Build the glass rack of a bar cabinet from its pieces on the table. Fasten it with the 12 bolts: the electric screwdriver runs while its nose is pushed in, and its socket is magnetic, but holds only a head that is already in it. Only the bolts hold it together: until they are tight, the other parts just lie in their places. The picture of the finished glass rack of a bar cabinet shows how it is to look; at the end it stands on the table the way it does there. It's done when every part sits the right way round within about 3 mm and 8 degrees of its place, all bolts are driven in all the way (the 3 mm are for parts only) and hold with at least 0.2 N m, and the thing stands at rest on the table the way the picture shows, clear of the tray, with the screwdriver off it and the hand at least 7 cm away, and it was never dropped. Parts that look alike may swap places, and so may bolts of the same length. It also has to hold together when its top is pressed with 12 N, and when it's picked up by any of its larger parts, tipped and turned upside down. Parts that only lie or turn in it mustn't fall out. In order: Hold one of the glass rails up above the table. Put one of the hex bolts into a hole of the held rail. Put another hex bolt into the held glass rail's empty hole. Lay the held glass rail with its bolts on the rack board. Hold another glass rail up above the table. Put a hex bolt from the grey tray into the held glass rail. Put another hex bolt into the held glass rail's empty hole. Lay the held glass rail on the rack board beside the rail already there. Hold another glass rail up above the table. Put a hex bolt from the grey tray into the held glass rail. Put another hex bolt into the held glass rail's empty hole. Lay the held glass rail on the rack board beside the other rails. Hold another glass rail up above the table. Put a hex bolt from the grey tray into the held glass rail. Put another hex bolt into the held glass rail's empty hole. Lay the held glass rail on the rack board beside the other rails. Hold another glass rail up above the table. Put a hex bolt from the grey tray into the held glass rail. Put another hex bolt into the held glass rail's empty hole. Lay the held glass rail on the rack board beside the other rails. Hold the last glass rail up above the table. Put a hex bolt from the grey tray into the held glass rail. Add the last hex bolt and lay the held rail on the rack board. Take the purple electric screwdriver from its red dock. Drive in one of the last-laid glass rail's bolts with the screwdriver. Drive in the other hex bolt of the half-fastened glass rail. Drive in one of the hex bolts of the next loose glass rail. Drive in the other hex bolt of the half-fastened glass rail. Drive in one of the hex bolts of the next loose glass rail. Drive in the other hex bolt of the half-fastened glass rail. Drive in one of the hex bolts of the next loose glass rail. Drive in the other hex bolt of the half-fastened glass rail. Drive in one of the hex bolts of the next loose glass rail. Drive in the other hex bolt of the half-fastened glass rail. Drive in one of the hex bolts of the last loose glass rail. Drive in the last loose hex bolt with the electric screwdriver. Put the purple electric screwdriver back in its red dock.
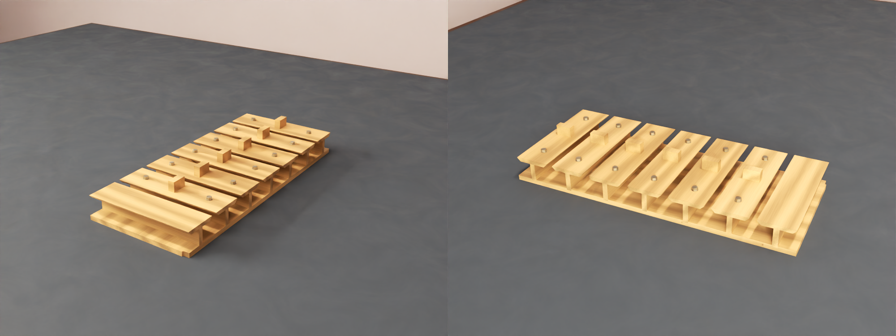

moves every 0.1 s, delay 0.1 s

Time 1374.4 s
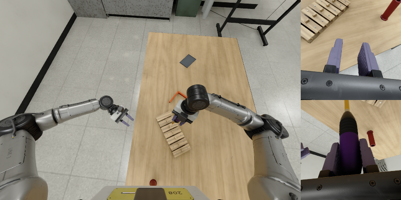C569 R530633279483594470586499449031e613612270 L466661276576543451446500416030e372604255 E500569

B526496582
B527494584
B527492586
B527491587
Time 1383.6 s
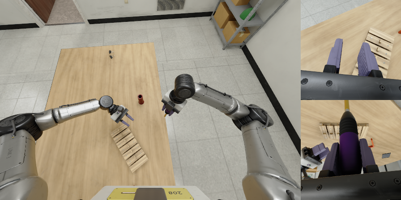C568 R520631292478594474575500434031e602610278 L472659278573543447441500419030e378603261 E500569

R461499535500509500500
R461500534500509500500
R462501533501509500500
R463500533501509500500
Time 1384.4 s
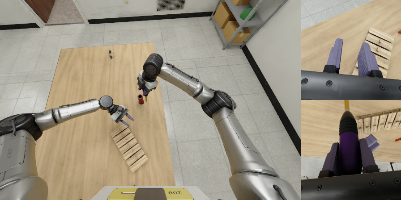C568 R489631320472594480557499418031e569606291 L472659278573543447441500419030e378603262 E500569

R477505522501505501500
R486506516500504501500
R493506508
R497504503
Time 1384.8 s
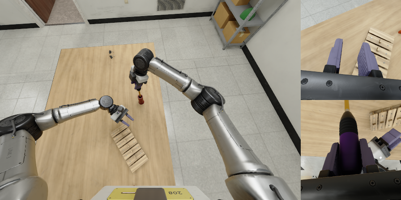C569 R478638327470594482549499413031e558608290 L469664276572543446440500420030e375607261 E500569

hold
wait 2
R500499501
hold
hold
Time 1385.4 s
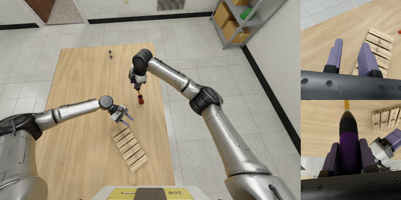C568 R479634329470594482550500414031e560604292 L472659278573543447441500419030e378603261 E500569

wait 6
R500501500
R500505500
R501511500
R501517500
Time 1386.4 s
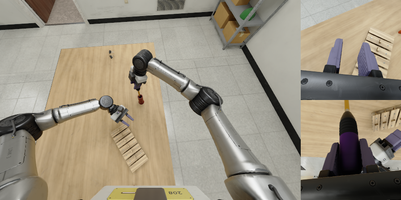C568 R479637329470594482550500414031e560605291 L472659278573543447441500419030e378603261 E500569

R500524500
R500531500
R500534500
R500535500
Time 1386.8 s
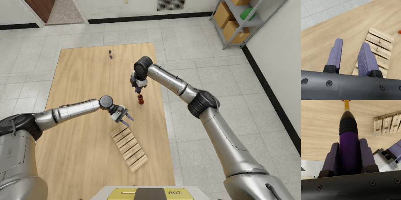C568 R480649329470594482550499414031e559610289 L472659278573543447441500419030e378603262 E500569

R500533500
R500529500
R500522500
R500515501
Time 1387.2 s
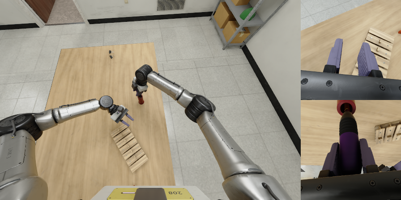C568 R479662328470594482550499414031e557615286 L472659278573543447441500419030e378603262 E500569

R501510501
R500507500
R500505500
hold
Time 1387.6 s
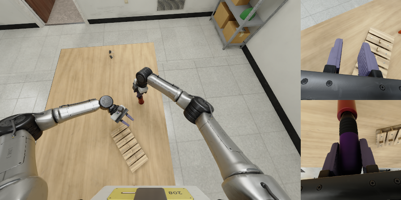C568 R480666329470594482550500414031e556616285 L472659278573543447441500419030e378603261 E500569

R499501499
R499500499
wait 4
R499501499500500500519
hold
hold
